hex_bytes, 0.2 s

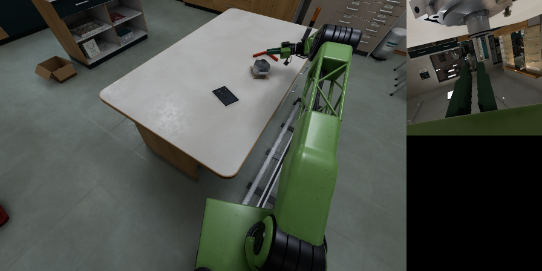R 399 587 1062, -93 25 25, -26 0 -97, 10. Base. Head 10 55. Camera 724, 0 82 57, 100 0 0

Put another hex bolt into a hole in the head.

8D56F87A28096ED7FCFF4800800800800800
